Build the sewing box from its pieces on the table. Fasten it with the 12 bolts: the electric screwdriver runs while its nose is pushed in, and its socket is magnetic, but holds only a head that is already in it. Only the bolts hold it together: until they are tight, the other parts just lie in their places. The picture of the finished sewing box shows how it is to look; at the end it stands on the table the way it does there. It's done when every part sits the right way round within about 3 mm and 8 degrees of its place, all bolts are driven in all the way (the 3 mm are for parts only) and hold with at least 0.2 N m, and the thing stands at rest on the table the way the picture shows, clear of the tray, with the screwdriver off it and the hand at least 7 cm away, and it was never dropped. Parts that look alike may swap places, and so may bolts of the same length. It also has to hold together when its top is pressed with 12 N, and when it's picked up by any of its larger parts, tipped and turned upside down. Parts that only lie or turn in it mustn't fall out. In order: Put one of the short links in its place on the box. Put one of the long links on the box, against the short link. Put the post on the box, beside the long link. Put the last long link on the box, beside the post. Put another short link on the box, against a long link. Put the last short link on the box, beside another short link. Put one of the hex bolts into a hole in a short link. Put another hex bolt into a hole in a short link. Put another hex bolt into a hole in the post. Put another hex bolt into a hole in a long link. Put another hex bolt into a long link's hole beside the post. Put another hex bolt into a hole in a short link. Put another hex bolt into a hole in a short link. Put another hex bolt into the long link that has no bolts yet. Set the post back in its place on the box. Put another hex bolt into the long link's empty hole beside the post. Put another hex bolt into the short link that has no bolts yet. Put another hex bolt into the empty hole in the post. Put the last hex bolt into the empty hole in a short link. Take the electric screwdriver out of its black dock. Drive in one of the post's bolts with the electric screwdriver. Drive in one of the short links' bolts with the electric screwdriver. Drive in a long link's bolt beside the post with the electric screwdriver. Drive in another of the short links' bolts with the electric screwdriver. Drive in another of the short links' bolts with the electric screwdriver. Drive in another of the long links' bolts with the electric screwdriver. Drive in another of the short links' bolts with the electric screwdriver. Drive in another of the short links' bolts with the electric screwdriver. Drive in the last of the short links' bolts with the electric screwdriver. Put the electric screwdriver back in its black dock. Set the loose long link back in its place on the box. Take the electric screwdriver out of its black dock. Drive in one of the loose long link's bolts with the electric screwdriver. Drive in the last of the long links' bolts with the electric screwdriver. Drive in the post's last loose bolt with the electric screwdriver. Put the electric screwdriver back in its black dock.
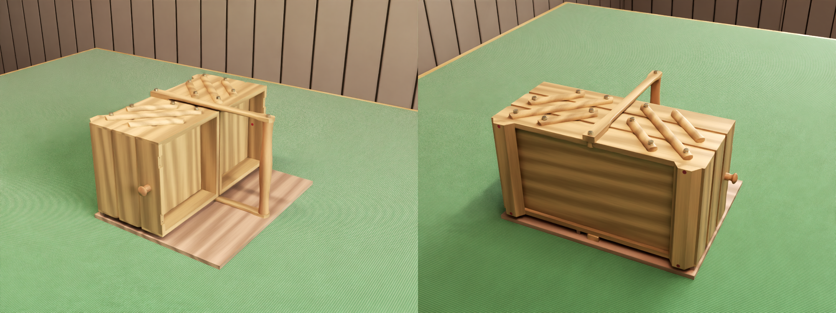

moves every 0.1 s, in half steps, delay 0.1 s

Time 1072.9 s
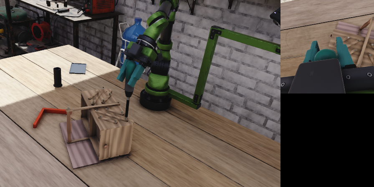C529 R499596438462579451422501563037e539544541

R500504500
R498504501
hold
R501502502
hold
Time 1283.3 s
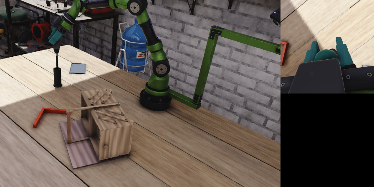C529 R400614564443578477463501593037e504553549

R499554498
R501560497
R501560497
R502552499
R502540499
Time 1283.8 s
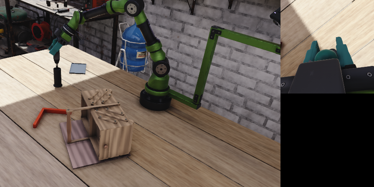C529 R399629564442578477463501593037e501555550

R503528501
R501524502
R500520500
R500518500
R500510500
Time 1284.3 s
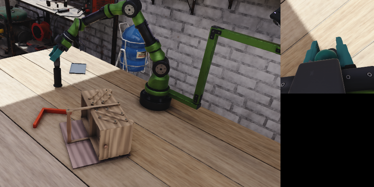C529 R400636564442578477463501593037e498557551

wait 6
R500500500500500500525
hold
hold
hold
hold
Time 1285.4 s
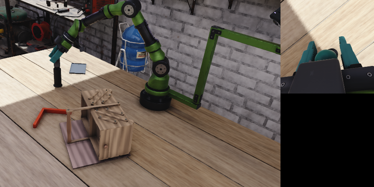C529 R399637564442578477463501593056e497557551

hold
hold
R505494503
R514486504
R522474510
R527464513
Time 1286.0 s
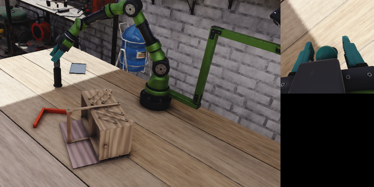C529 R401635564442578477463501593062e499556551

R531456513
R533454513
R531458513
R529462512
R524470509
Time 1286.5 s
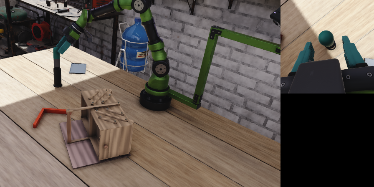C529 R410624568442578477463501593062e508551551

R514478506
R507488502
hold
hold
hold
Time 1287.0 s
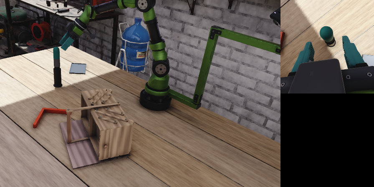C529 R412620569442578477463501593062e512549551

hold
hold
hold
hold
hold
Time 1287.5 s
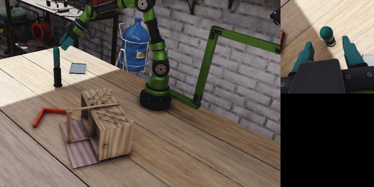C529 R412620569443578477463501593062e512549551

hold
hold
hold
hold
hold
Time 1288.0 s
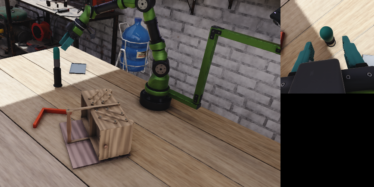C529 R412620569443578477463501593062e512549551

done
